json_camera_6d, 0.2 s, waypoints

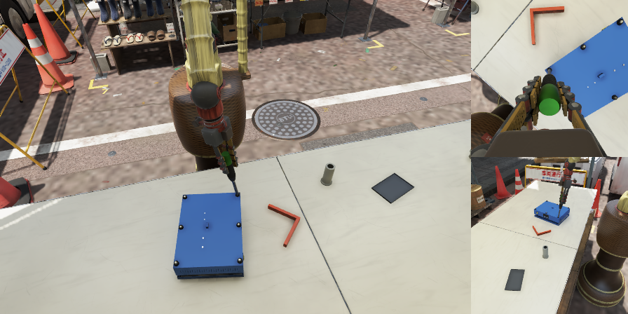R -26 27 996, 21 74 64, -50 64 -58, 30. Base. Camera 961, -4 -71 -70
{"arm": {"position": [-0.026, 0.027, 0.996], "rotation": [0.837, 0.200, -0.509, -0.504, 0.641, -0.578], "gripper": 0.030}, "base": [0.000, 0.000, 0.000]}

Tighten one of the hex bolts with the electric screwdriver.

{"arm": {"position": [-0.025, 0.030, 0.999], "rotation": [0.836, 0.201, -0.511, -0.507, 0.641, -0.576], "gripper": 0.000}, "base": [0.000, 0.000, 0.000]}
